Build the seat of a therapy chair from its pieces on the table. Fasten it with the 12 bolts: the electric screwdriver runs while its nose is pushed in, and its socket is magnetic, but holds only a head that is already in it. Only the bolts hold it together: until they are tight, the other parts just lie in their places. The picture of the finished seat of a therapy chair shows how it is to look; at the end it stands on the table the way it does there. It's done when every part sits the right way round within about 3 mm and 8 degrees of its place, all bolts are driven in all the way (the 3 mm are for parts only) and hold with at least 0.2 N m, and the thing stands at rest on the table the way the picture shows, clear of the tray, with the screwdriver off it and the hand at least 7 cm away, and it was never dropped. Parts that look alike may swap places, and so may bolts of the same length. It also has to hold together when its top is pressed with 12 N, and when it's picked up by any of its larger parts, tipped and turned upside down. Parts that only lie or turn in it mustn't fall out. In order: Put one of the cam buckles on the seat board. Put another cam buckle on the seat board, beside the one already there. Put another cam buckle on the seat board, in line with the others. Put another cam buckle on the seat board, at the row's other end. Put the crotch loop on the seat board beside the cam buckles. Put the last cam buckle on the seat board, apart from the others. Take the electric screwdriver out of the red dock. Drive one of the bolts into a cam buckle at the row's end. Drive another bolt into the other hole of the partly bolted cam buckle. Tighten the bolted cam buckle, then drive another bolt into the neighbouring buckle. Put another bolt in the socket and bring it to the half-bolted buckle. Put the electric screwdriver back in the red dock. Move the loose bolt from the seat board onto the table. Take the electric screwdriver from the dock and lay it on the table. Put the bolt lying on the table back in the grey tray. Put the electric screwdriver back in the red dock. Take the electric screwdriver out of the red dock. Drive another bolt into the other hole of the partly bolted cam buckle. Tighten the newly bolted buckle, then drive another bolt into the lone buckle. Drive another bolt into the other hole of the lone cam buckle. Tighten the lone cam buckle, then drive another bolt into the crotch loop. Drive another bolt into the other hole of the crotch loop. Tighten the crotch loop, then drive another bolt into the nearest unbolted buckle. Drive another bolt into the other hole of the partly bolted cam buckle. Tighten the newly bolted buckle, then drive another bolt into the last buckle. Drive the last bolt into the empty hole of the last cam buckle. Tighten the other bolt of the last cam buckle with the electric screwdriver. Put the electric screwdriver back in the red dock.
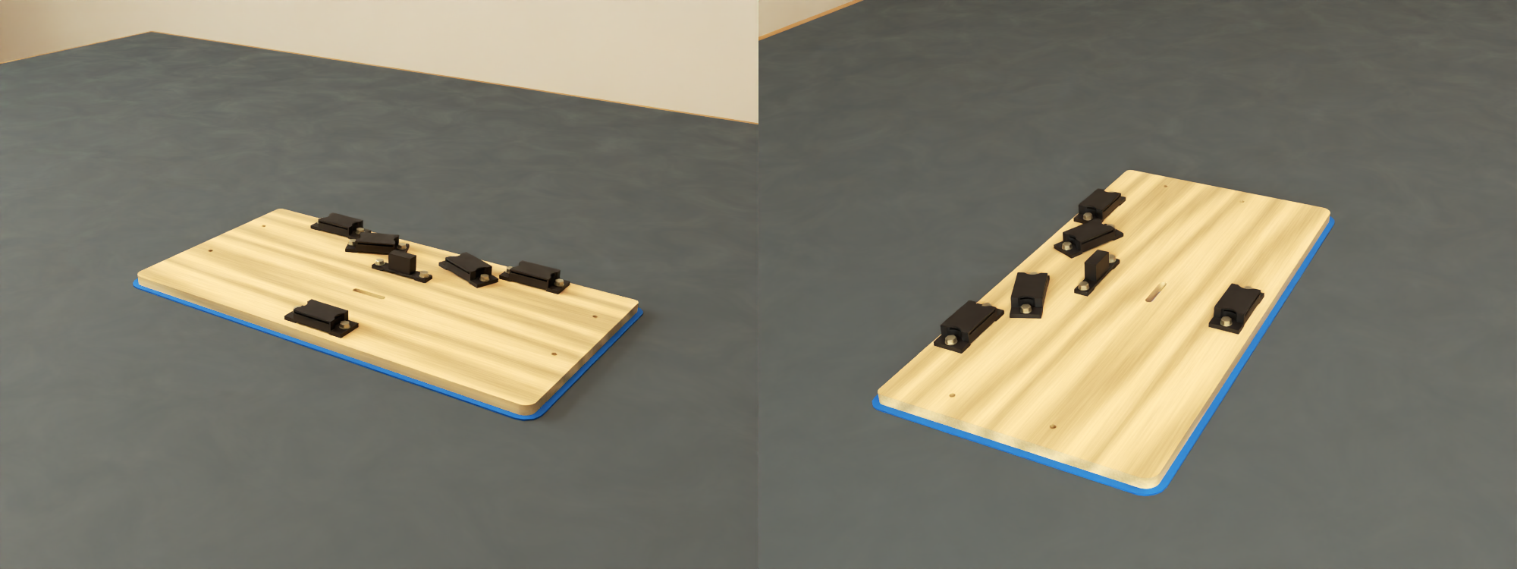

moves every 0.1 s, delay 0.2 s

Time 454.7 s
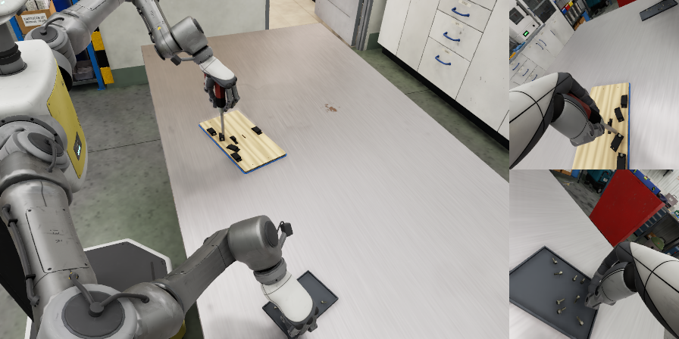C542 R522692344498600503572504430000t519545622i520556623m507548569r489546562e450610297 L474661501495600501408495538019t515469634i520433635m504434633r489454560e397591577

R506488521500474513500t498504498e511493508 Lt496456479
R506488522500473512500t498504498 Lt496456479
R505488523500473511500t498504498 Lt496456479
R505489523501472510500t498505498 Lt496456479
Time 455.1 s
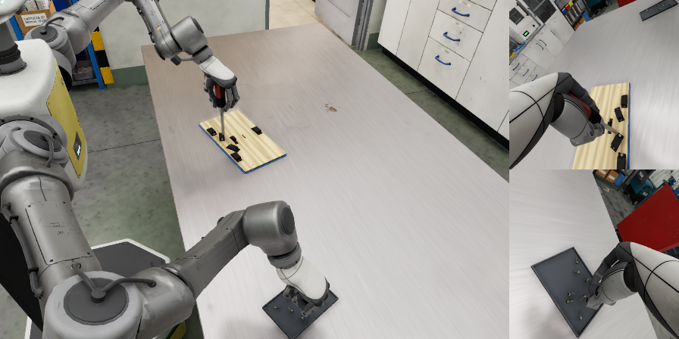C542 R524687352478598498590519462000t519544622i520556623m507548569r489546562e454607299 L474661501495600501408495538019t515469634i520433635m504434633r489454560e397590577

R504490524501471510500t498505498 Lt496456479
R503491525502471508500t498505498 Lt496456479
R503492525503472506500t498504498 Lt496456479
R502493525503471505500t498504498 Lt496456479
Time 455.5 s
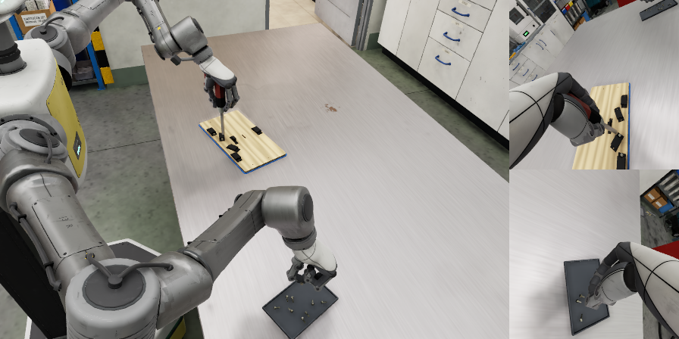C542 R526683362467594487594533503000t519544622i520556623m507548569r489546562e459607304 L474661501495600501408495538019t515469634i520433635m504434633r489454560e397590577

R502493526503471504500t498504498 Lt496456479
R501494526504471503500t498505498 Lt496456479
R500494526505470501500t498505498e510500510 Lt496456479
R498495526505470499500t498505498 Lt496456479e501499499
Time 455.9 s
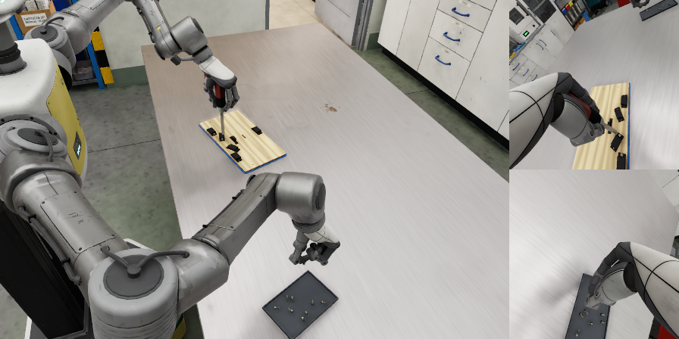C542 R528681373469592477581538544000t519544622i520556623m507548569r489546562e464608308 L474661501495600501408495538019t515469634i520433635m504434633r489454560e397590577

R497495526506472497500t498505498 Lt496456479
R497497525507472496500t498504498 Lt496456479
R496500524507472495500t498504498 Lt496456479
R496500523508473493500t498504498 Lt496456479
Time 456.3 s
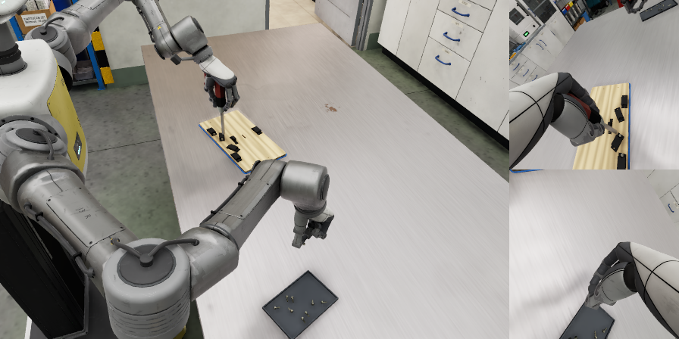C542 R528679384484595474555530578000t519544622i520556623m507548569r489546562e467608311 L474661501495600501408495538019t515469634i520433635m504434633r489454560e397590577

R496500523508473492500t498505498 Lt496456479
R495502522508473491500t498505498 L499497499t496456479
R494503521509474491500t498505498 L502495498499499500500t496456479
R493504520510475490500t498505498 L508492494498498501500t496456479
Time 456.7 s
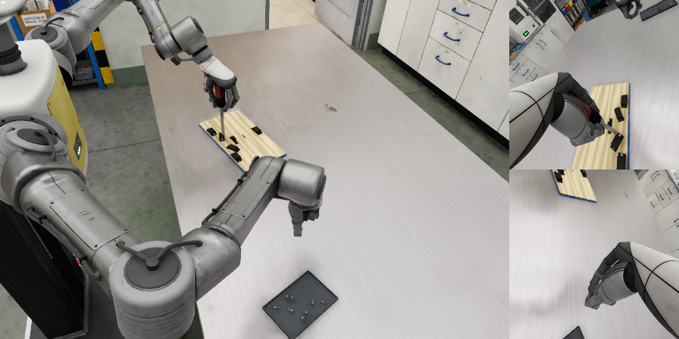C542 R528680395505598483520516597000t519544622i520556623m507548569r489546562e468611312 L474661501495600501408495538019t515469634i520433635m504434633r489454560e397590577

R493505519510475489500t498504498 L518487487496497504500t496456479
R494505519510475488500t498504498 L527483480494495506500t496456479
R494506519510475488500t498504498 L533481475493493506500t496456479
R492508519510475487500t498505498 L535482473492492506500t496456479
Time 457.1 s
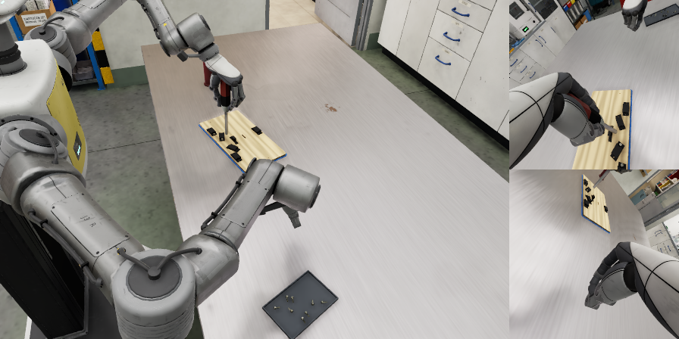C542 R526682404525597503484501599000t519544622i520556623m507548569r489546562e467616311 L481656495489599494406492534019t515469634i520433635m504434633r489454560e405587573

R492508517511475487500t498505499 L536484472491492507500t496456479e537494475
R493508517511475487500t498505499 L536487472491492507500t496456479
R494510517510476487500t498504498 L537490471490492506500t496456479
R494511517510476487500t498504498 L537495471490492506500t496456479
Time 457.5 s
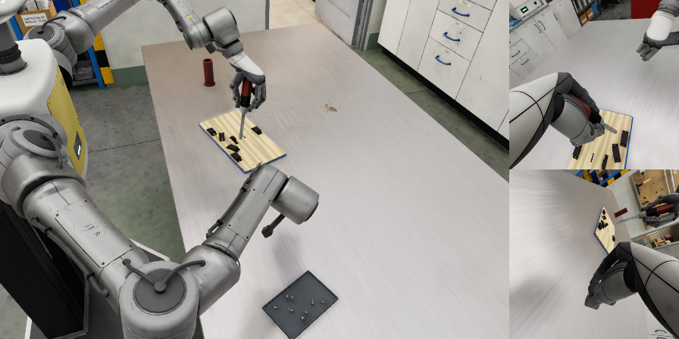C542 R524686413537588530448493585000t519545622i520556623m507548569r489546562e467624312 L497650482479596479404485524019t515469634i520433635m504434633r489454560e421585562

R494511516510475487500t498504498 L537499472490491505500t496456479
R494511515510476487500t498504498 L538501473490491505500t496456479e530513471
R495511513508480489500t498504498 L538503473489491505500t496456479
R496511510506485491500t498504498e505518514 L537505472489492504500t496456479
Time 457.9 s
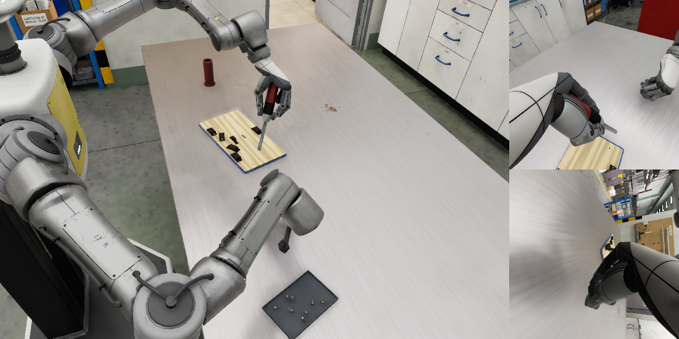C542 R522690421537574556420495560000t519545622i520556623m507548569r489546562e468637316 L514649469473589462404478515019t515469634i520433635m504434633r489454560e435589550

R497510506503491495500t498504498 L533510473490492503500t496456479
R498509503501497498500t498504498 L526514475491493503500t496456479
R499507502t498504498 L514518477494495502500t496456479
R499503501t498504498 L503521479497497500500t496456479
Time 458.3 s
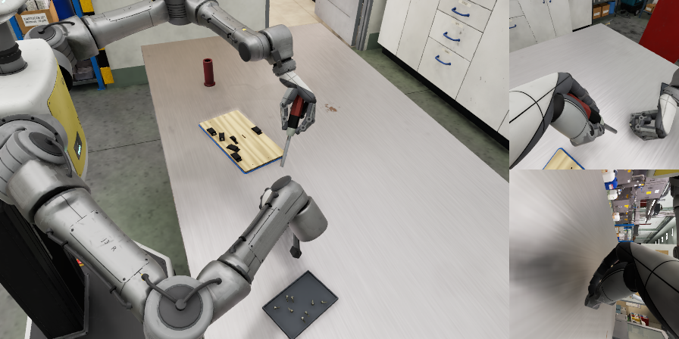C542 R521695425534567566412499547000t519545622i520556623m507548569r489546562e469642320 L529653455472579446404472509019t515469634i520433635m504434633r489454560e445598537

R498500500t498504498 L496520483t496456479e506510491
Rt498504498 L493517488t496456479
Rt498504498 L494511493t496456479
Rt498504498 L496507496t496456479
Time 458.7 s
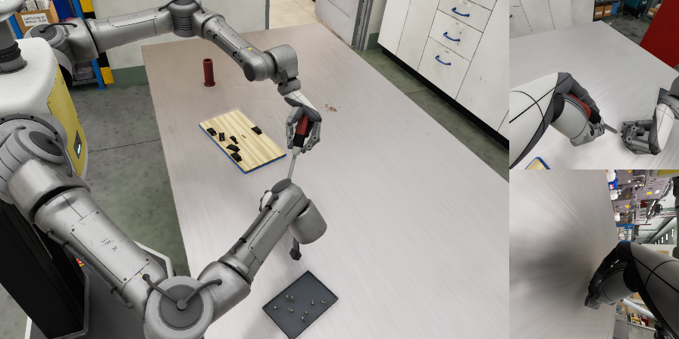C542 R521696425535567566412499547000t519544622i520556623m507548569r489546562e469642320 L529661447473578443404472507019t515469634i520433635m504434633r489454560e448602533

Rt498504498 Lt496456479
Rt498505499 Lt496456479
Rt498505499 Lt496456479
Rt498504498 Lt496456479
